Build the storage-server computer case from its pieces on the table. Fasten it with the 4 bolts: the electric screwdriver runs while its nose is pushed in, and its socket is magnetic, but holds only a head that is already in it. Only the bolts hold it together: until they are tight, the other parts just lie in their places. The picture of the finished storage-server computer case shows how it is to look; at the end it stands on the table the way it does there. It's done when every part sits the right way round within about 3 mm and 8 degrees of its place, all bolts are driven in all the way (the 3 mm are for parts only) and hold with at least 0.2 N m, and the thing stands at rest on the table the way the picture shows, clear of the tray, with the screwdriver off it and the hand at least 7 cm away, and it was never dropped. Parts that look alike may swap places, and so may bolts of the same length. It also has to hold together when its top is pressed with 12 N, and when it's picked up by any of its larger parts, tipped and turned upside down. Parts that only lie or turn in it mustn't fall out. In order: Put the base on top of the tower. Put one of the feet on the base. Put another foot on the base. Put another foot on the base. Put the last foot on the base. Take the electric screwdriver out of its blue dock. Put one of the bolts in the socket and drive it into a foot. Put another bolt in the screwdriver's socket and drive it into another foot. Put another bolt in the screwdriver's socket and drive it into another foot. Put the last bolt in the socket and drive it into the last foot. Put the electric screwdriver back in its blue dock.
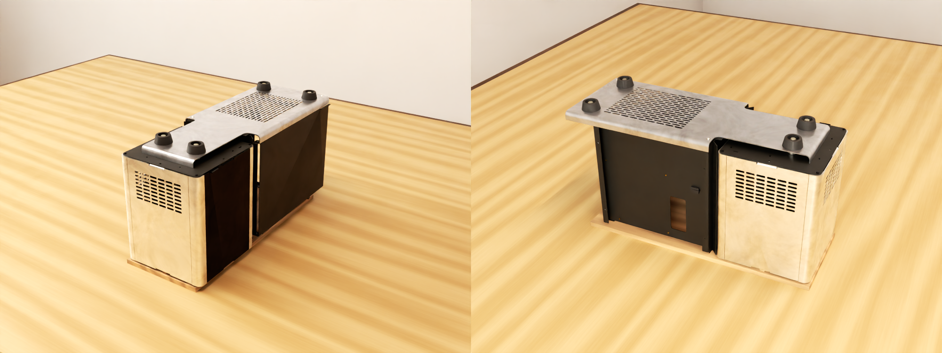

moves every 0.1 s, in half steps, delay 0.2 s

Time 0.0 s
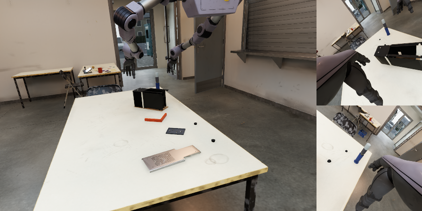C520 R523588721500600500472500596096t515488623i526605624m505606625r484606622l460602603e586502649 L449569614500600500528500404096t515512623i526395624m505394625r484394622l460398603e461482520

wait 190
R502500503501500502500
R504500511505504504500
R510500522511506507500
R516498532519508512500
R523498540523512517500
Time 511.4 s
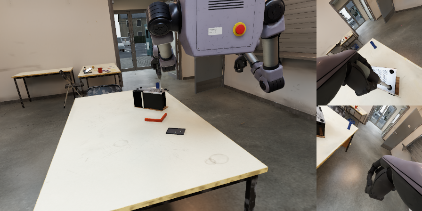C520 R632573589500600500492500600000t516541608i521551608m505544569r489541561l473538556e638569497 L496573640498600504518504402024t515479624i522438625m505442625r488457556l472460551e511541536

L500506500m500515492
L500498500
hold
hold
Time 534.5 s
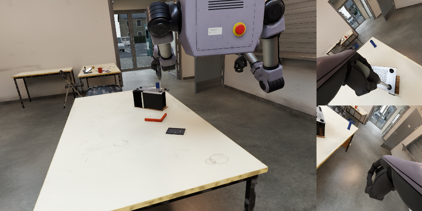C520 R632573590500600501492499600000t516541608i521551608m505544569r489541561l473538556e638569497 L496574641497600502519502402024t515479624i522438625m505442625r488457556l472460551e512540537

hold
hold
hold
L501510497
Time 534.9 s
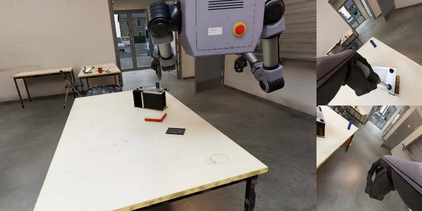C520 R632573590500600501492499600000t516541608i521551608m505544569r489541561l473538556e638569497 L496574641497600502519503402024t515479624i522438625m505442625r488457556l472460551e512540537

hold
L502510499
L502510499
hold
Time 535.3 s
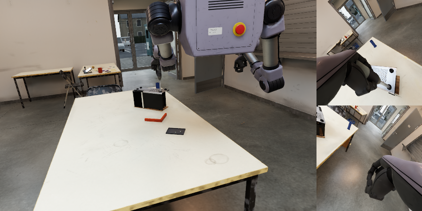C520 R632573590500600501492499600000t516541608i521551608m505544569r489541561l473538556e638569497 L496575641497600502519503402024t515479624i522438625m505442625r488457556l472460551e512541537

L501510497
hold
hold
L502510499
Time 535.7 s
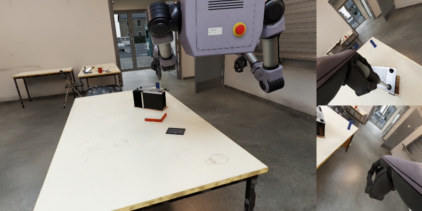C520 R632573590500600501492499600000t516541608i521551608m505544569r489541561l473538556e638569497 L496575641497600502519503402024t515479624i522438625m505442625r488457556l472460551e512541537

hold
hold
hold
L501510497
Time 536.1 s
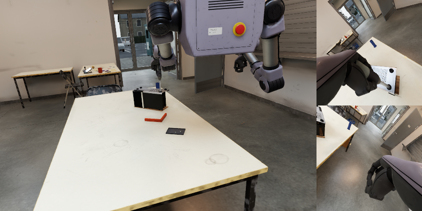C520 R632573590500600501492499600000t516541608i521551608m505544569r489541561l473538556e638569497 L496575641497600502519503402024t515479624i522438625m505442625r488457556l472460551e512541537

hold
hold
L502512499
L502514499i498524489
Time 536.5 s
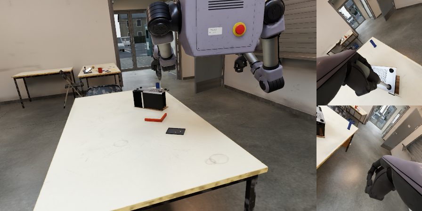C520 R632573590500600501492499600000t516541608i521551608m505544569r489541561l473538556e638569497 L496575641497600502519503402024t515479624i522438625m505442625r488457556l472460551e512541537

L503514498t496460484m500510495
L503516498t494460484
L502518496m500512494
hold
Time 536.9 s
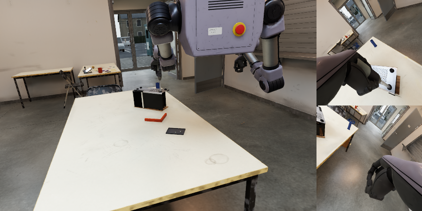C520 R632573590500600501492499600000t516541608i521551608m505544569r489541561l473538556e638569497 L496575641497600502519503402024t519479624i522438625m505443625r488457556l472460551e512541537

L502518496i498523490m500514493
hold
L501520495t506460485
hold
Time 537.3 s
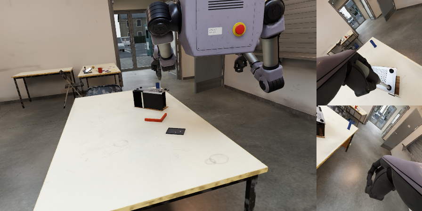C520 R632573590500600501492499600000t516541608i521551608m505544569r489541561l473538556e638569497 L496576641497600503519503402024t513479623i522438625m505442625r488457556l472460551e512541537

hold
Lt507459484
hold
hold
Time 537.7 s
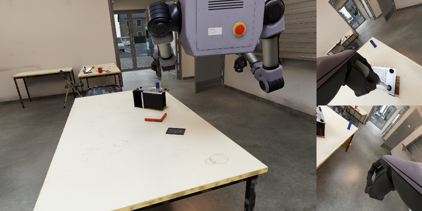C520 R632573590500600501492499600000t516541608i521551608m505544569r489541561l473538556e638569497 L496576641497600503519503402024t513479623i522438625m505442625r488457556l472460551e512541537

L501522495
hold
Lt507459484
L500520493
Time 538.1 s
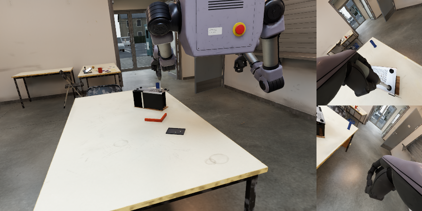C520 R632573590500600501492499600000t516541608i521551608m505544569r489541561l473538556e638569497 L496576641497600503519503402024t513479623i522438625m505442625r488457556l472460551e512541537

Lt508459484
hold
hold
hold
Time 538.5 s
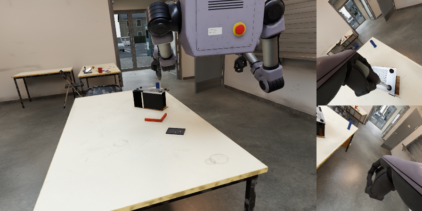C520 R632573590500600501492499600000t516541608i521551608m505544569r489541561l473538556e638569497 L496576641497600502519503402024t514479624i522438625m505442625r488457556l472460551e512541537

hold
hold
hold
hold
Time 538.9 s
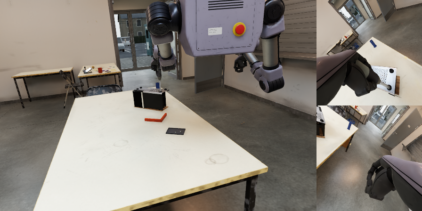C520 R632573590500600501492499600000t516541608i521551608m505544569r489541561l473538556e638569497 L496576641497600502519503402024t515479624i522438625m505442625r488457556l472460551e511541537

hold
hold
L501522495t505470491i499516493m500510495
Lt501491499i500505499m500503499
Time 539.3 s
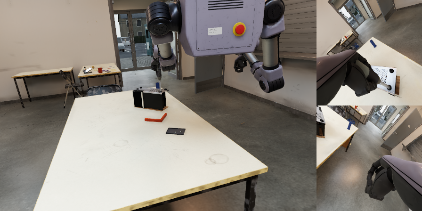C520 R632573590500600501492499600000t516541608i521551608m505544569r489541561l473538556e638569497 L496576641497600502519503402024t515479624i522438625m505442625r488457556l472460551e511541537

Lt500501500i500499500m500499500
hold
Li500499500m500499500
Lt500499500i500499500m500499500
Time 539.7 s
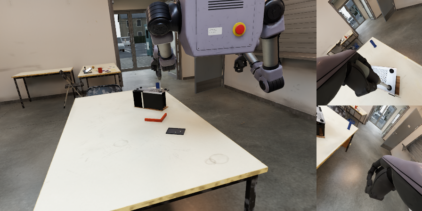C520 R632573590500600501492499600000t516541608i521551608m505544569r489541561l473538556e638569497 L496576641497600503519503402027t514481624i522438625m505442625r488457556l472460551e511541537

Lt501502499i500496500m500496500
Lt501503500i501493500m500489500r500501503l500501503
Lt501501500i501493500m500488500r500503506l500501504
Lt500498501m500492500r500502508l500501504
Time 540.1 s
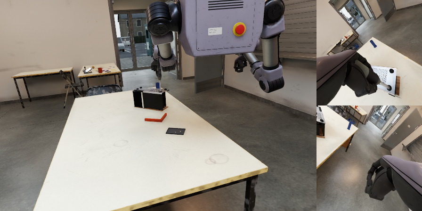C520 R632573590500600501492499600000t516541608i521551608m505544569r489541561l473538556e638569497 L496576641497600503519503402031t514483624i522436625m505439625r488457556l472460551e511541537

Lt500496501r500501506l500501504
L503518494498500497500t500495501r500500504l500501504
L506518494498500492500l500501503
Lt500495500l500501502
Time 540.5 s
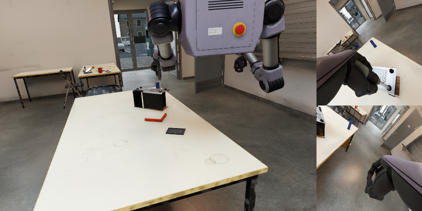C520 R632573590500600501492499600000t516541608i521551608m505544569r489541561l473538556e638569497 L496576641497600503519504402040t515484624i523429625m505428625r489460563l473461556e511541536

Lt501497500i500501500m500502500r500500501
Lt501498499i500503500m500505500
Li500503500
Lt501498500i500503500m500505500
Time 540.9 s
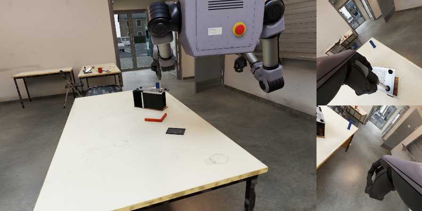C520 R632573590500600501492499600000t516541608i521551608m505544569r489541561l473538556e638569497 L496576641500600503519503402039t514483625i523429625m505429625r489460565l473463559e511541537

Lt501499500i500503500m500505500
Li500503500m500505500
Li500503500m500505500
Li500503500m500505500
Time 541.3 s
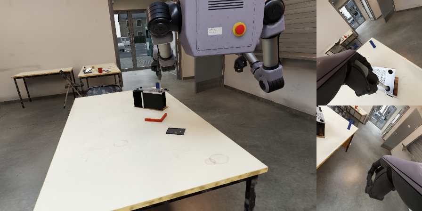C520 R632573590500600501492499600000t516541608i521551608m505544569r489541561l473538556e638569497 L497576641500600503519503402035t515484624i522433625m505435625r489460566l473463559e511541537

Li500503500m500505500
Li500503500m500500499
Li500503500m500499499
Li500504500
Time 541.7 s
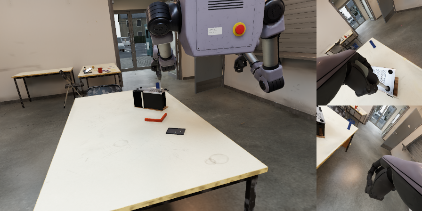C520 R632573590500600501492499600000t516541608i521551608m505544569r489541561l473538556e638569497 L497576641500600503519503402031t515484624i522437625m505440626r489460566l473463559e511541537

Lt500497500i500499500
Lt501479497i499507498m500508497r500500499l500500499
Lt503464490i499515494m500515493r500500497l500500497
Lt505455483i498520491m500519490
